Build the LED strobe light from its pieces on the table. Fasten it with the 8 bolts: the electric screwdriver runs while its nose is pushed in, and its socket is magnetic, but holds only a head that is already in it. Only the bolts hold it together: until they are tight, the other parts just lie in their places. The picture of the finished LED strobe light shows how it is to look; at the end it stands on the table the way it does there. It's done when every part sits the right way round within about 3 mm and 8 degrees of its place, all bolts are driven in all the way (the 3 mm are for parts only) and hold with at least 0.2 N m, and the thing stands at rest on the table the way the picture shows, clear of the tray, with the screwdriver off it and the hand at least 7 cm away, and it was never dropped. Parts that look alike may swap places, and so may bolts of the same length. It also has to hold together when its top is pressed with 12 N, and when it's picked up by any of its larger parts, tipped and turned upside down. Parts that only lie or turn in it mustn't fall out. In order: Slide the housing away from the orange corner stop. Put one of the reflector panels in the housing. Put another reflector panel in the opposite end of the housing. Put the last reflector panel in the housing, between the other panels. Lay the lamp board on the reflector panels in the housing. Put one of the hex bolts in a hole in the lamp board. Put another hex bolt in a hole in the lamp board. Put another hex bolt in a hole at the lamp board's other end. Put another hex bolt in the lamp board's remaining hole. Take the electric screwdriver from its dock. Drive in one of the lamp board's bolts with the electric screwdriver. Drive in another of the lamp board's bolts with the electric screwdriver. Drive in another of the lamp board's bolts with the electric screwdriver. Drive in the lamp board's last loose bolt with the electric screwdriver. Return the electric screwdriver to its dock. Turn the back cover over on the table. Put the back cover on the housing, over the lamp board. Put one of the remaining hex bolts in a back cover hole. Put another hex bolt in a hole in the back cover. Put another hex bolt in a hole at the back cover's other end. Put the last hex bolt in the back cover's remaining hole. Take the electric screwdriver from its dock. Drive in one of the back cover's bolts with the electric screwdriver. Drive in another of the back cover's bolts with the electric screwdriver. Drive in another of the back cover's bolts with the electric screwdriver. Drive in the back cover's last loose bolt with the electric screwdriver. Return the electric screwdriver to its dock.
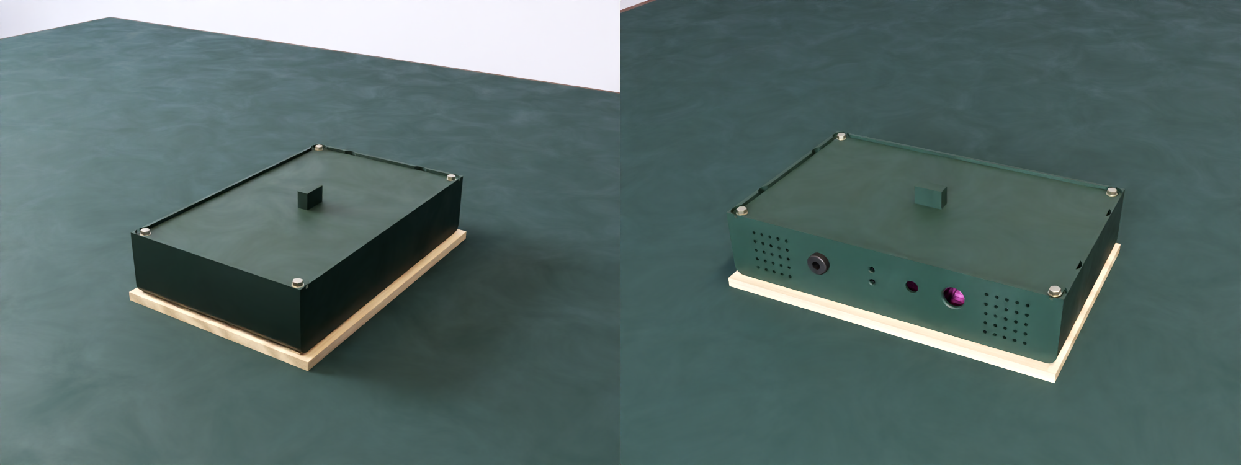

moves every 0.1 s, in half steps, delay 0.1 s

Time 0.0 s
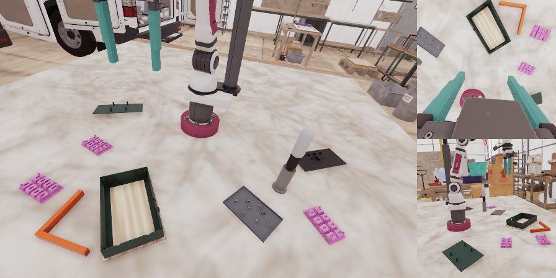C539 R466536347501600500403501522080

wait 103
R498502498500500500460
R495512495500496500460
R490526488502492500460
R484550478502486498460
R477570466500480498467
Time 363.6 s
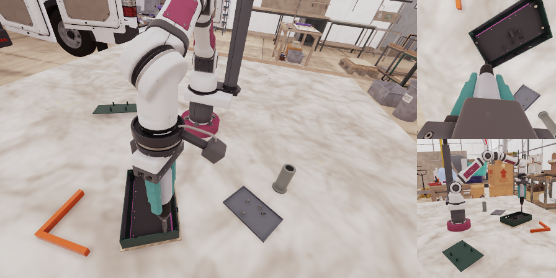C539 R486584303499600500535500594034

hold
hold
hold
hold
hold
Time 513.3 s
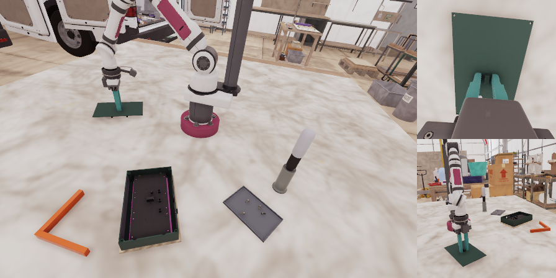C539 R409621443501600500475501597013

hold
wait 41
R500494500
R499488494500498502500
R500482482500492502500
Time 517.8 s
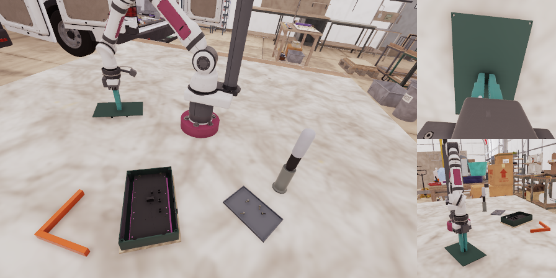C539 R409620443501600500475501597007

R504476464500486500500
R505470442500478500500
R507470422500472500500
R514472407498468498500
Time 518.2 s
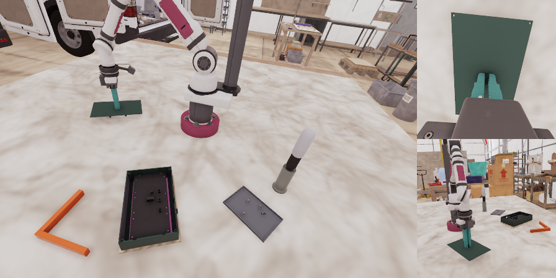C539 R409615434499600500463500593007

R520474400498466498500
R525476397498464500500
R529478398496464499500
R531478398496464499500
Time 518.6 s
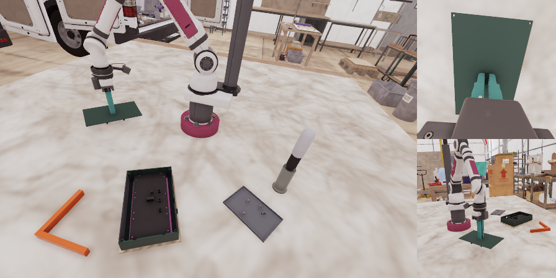C539 R413610416500600501444499583007

R530480400498464498500
R531484398498464498500
R531486398496464499500
R531486396496464499500
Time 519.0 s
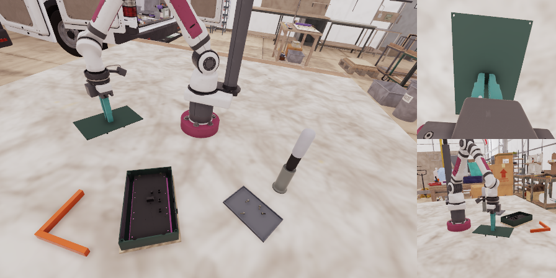C539 R419606396500600501425499566007

R533486399498464500500
R535488399498464500500
R537490398497466497500
R539490398497466497500
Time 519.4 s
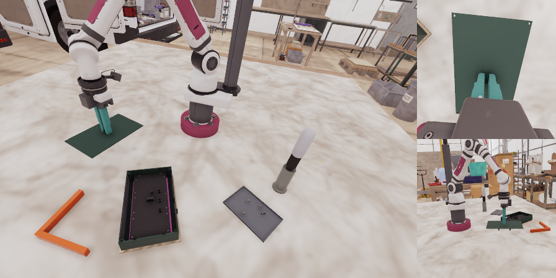C539 R427603373500600501409499542007

R542490401498464500500
R544494403498464500500
R544498403498464500500
R542500403496464499500
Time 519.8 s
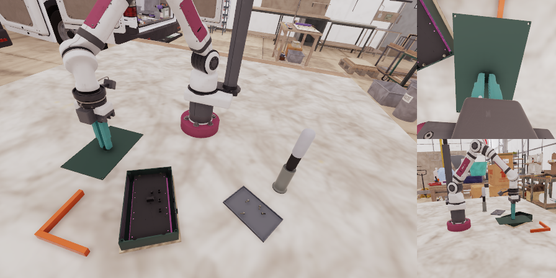C539 R435602355500600501402500522007

R540500402496466499500
R544500403498466500500
R547500406498466500500
R545504418498468498500
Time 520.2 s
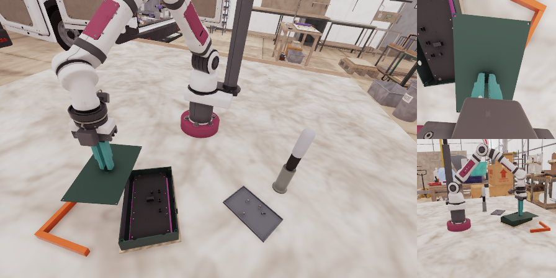C539 R443601336500600501400500497007

R539506435498474498500
R528506457498482500500
R516502475498490500500
R506500489
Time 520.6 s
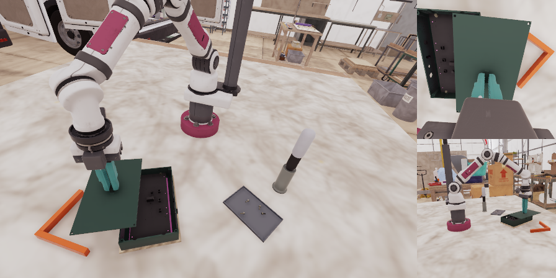C539 R451602322500600501402500479007

hold
hold
hold
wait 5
R510500502500498500500
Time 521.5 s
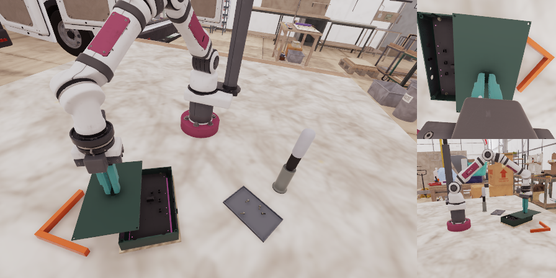C539 R452602321501600501403501477007

R524500503
R539502507500498502500
R551506509
R561508513498500502500
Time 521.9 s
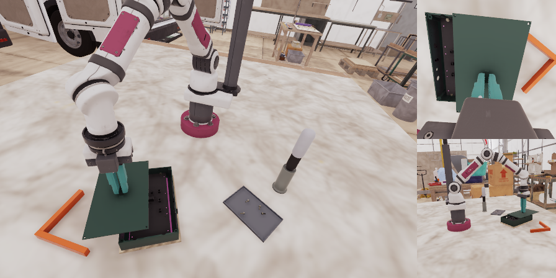C539 R460603322499600500403499476007

R562508514498500502500
R553512512498500502500
R539516509
R523520505
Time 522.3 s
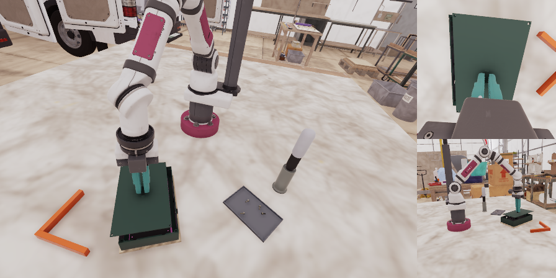C539 R470606325498600498403497476007

R507522504500500500500
R500522500
R500518500
R500510500
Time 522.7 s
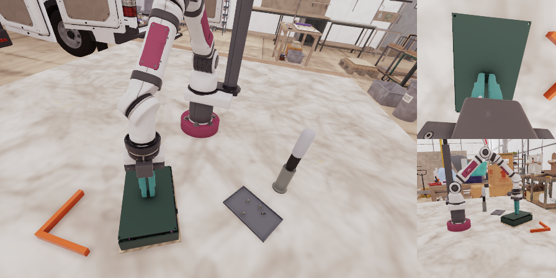C539 R471610325498600499403497476007

R500504500
R500502500
R503502503
hold
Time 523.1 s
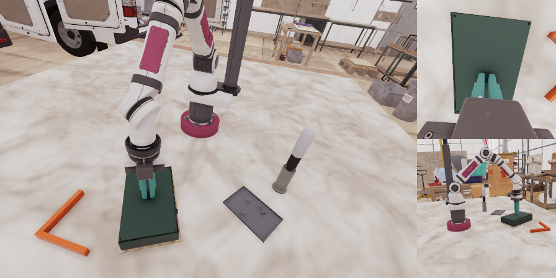C539 R471611325498600498403497476007

R502500502
R502502502
R500504500500500498500
R500504500503500497500
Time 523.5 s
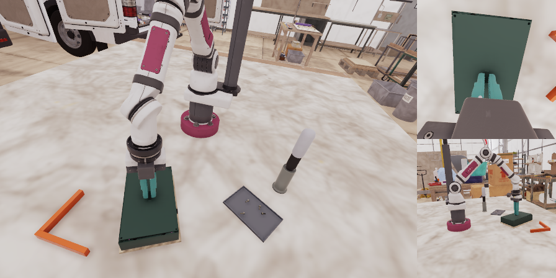C539 R472612325498600498403498476007

R500506500505500497500
R500506500
R498506500502500498500
hold
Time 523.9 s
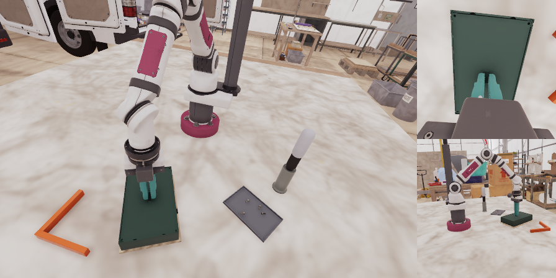C539 R472612325500600501403500476007

hold
R500504500500500500500
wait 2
R500504500500500500514
R500504500500500500509
hold
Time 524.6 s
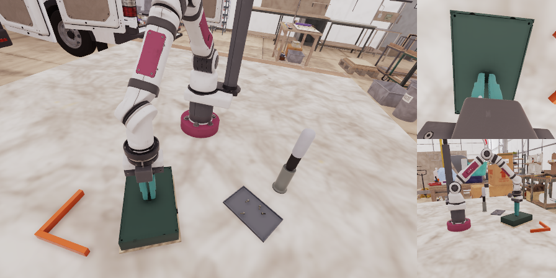C539 R472613325500600501403500476013

hold
hold
hold
R500496500
R500490500
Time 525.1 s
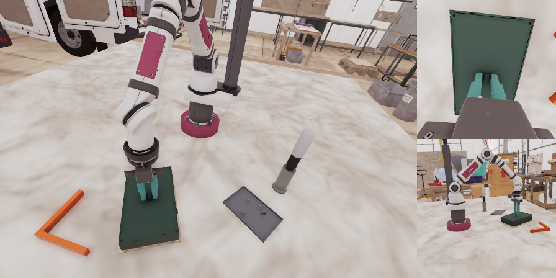C539 R472613325500600501403500476016

R500482500
R502472500
R502468500
R502474500
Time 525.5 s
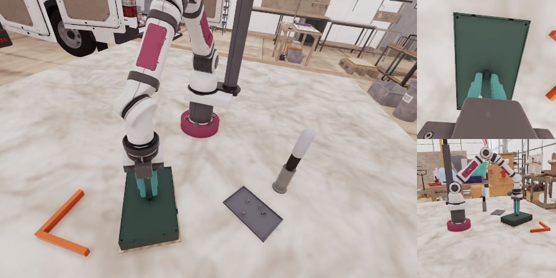C539 R472608325500600501403500476016

R500484500
hold
R500498500
hold
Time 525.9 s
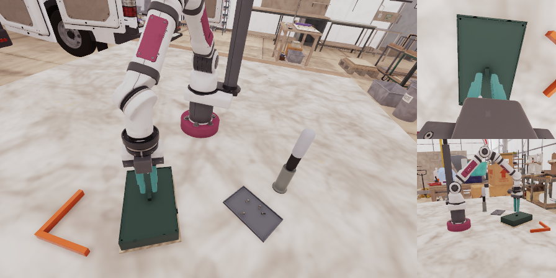C539 R472606325500600501403500476016

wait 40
R502500500500500500503
R508498502500506500500
R518498500500512500495
R533498499498524500500
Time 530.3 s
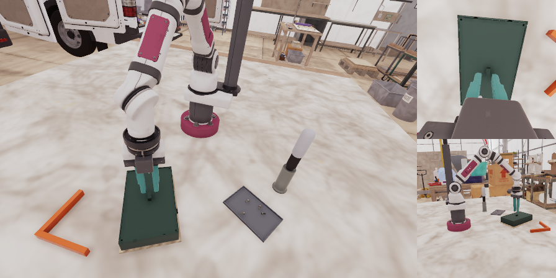C539 R473605326500600501402500479019

R549498499498536500500
R564496500498546500500
R571494501498552500500
R572496499498556500500
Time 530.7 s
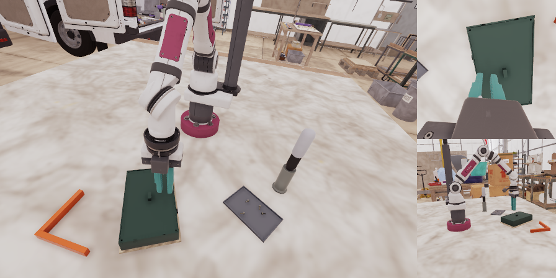C539 R484605325499600499400500505014

R570502497498556498500
R566506496498556498500
R564508496498554500500
R566512496498554500500
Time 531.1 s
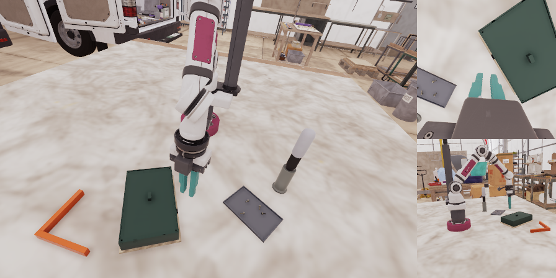C539 R498605325499600498410500544014

R568514497498554500500
R568514499498554500500
R568516499498554500500
R568520499498556500500
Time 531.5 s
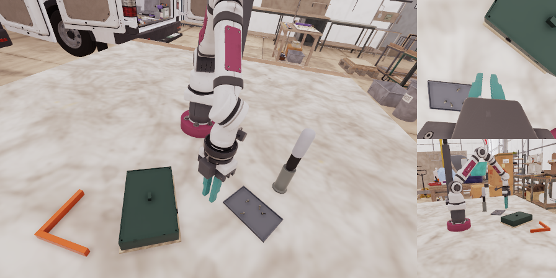C539 R512608324496600498434499575014

R568522499498556502500
R568524499498556502500
R569528495498556500500
R564532496498554500500
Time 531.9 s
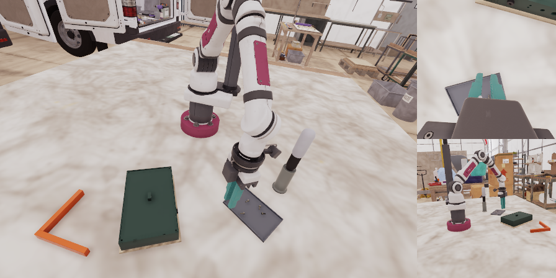C539 R526613324494600499468499595014

R560536499498550500500
R545532500500538500500
R529528500500526500500
R515518499498514500500
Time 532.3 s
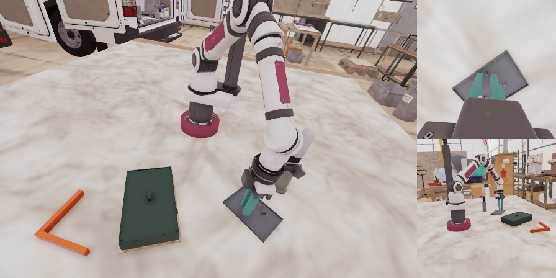C539 R537619323492600500499499600014

R506510499
R500504500
hold
hold
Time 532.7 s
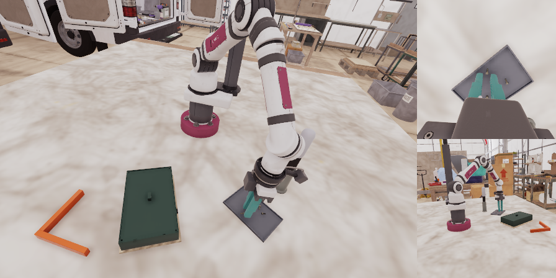C539 R538621324492600500504500600014

hold
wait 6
R502504500
R502508500
R502510500
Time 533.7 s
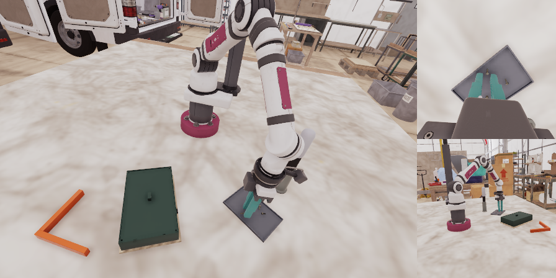C539 R538622324492600500503500600014

R502512500500498500500
R502512500
R502510500
R502506500
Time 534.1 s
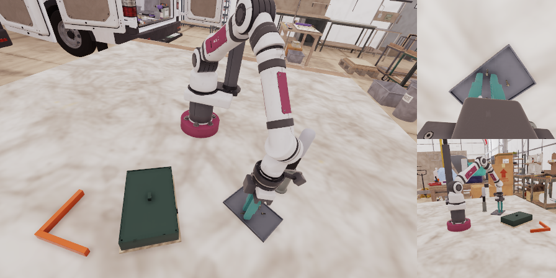C539 R538624324492600500502500600014

R502504500
R500502500
R500502500500500500486
hold
hold
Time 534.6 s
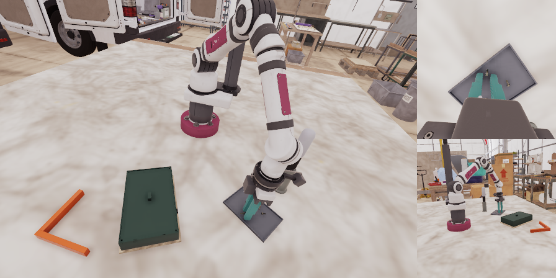C539 R538625324492600500502500600014

hold
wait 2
R500500500
R500496500
R498490500
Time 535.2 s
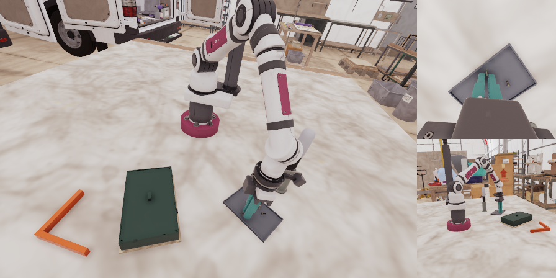C539 R538625324492600500502500600006

R498484500
R500482498
R500484500
R500490500
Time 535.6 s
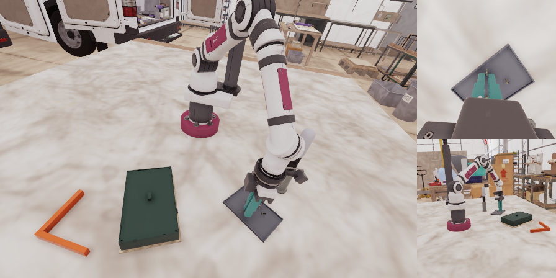C539 R538622323492600500503500600006

hold
hold
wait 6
R494498499500502498500
R482492498501506494500
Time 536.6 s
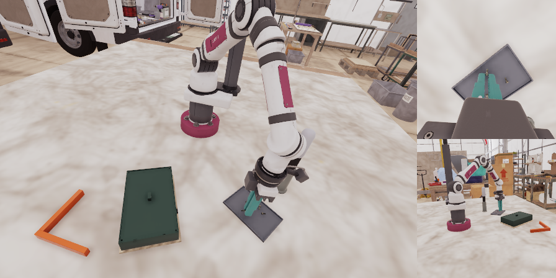C539 R538621323492600500502500600006

R466486497501510488500
R450478493498516481500
R435472490498522473500
R421466485495526468500
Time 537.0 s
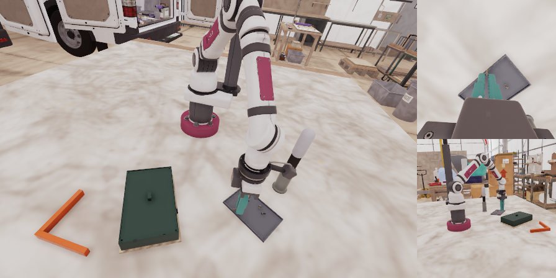C539 R530617322503600499512500599006

R416464481493530466500
R414466481491530465500
R414466481487530464500
R414468483485530464500
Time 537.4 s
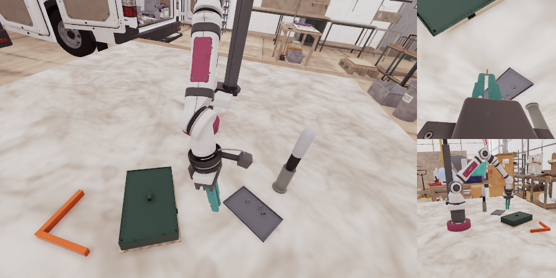C539 R513610319528596491532500595006

R412470483483532464500
R408478480481532465500
R406484479479532465500
R405488477475534466500
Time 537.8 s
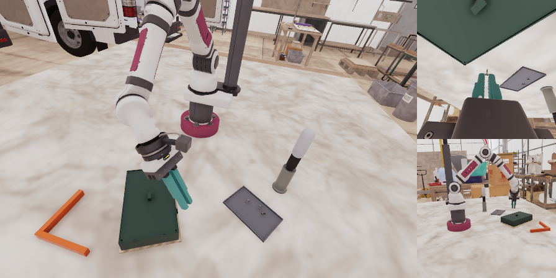C539 R492604314550581468555499584006

R401492476471534465500
R399498476469536466500
R401506476468536468500
R407514477467534472500
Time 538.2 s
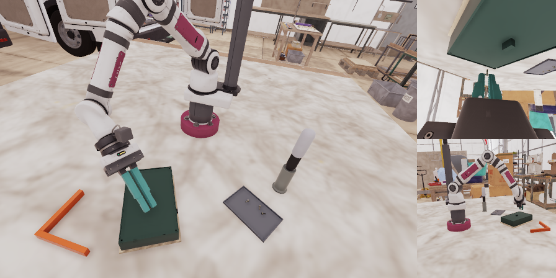C539 R473603310556560443572499570006

R418516482468530479500
R437518488474524486500
R461516493484518490500
R482512496491510496500
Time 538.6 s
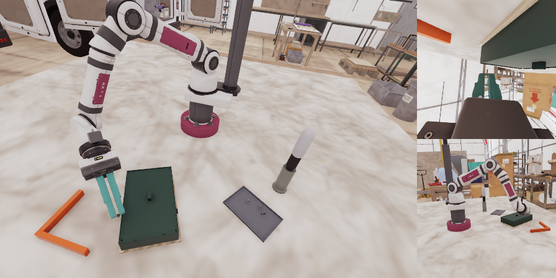C539 R457606307550539423584501555006

hold
hold
hold
hold
hold
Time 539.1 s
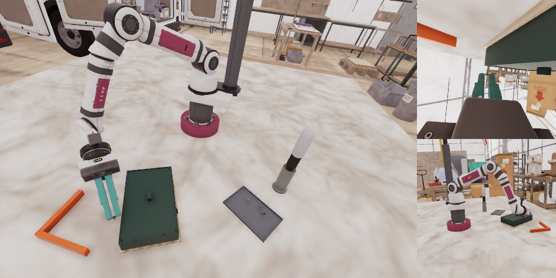C539 R456607307548537420585501552006

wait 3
R502500498
R506502493
R512504484500498500500
R518502473
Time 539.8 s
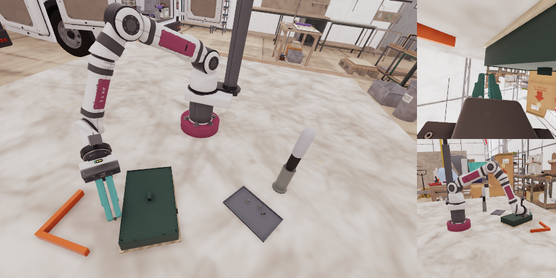C539 R458608305549537421585501553006

R524500466
R522502466
R517506469
R511506480
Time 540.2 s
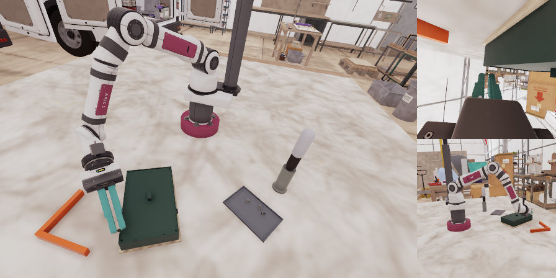C539 R462608299549537421585501553006

R506508489
R503506495500502500500
R501506496
hold
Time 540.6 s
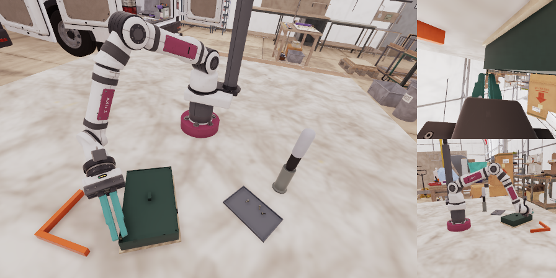C539 R463610297549537421585501553006

R500504500
hold
R500504498
R503504497
R503504497500500500500
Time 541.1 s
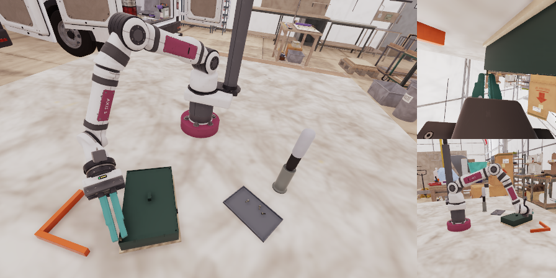C539 R463610297549536421585501553006

R502506498
hold
R502506500
hold
R502508500
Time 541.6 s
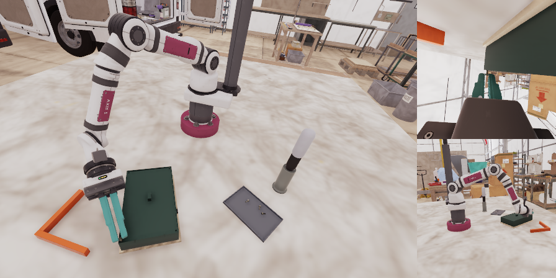C539 R463610297549536420585501552006

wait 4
R502506500
R503504503
R505502503
R503500503
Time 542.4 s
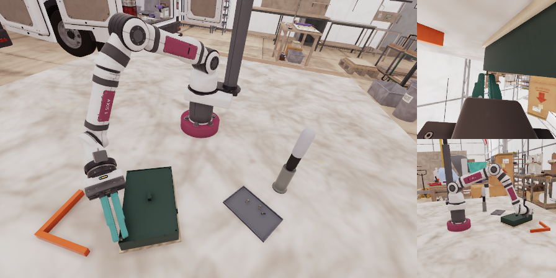C539 R463610297548536420585501552006

hold
R498502502
R498504500
hold
